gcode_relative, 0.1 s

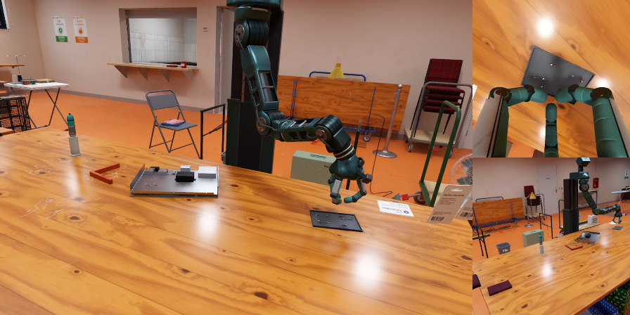R 386 362 66, 0 0 -100, -4 -100 0, 15, tips 0 -16 136, 14 8 136, -14 8 136. Base. Camera 1263 180 494, -93 -17 -34, -19 98 5

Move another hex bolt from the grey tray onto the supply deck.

G91 G1 X-3.7 Y-5.9 Z0.3 A0.1 B0.0 C-4.9 S15.4
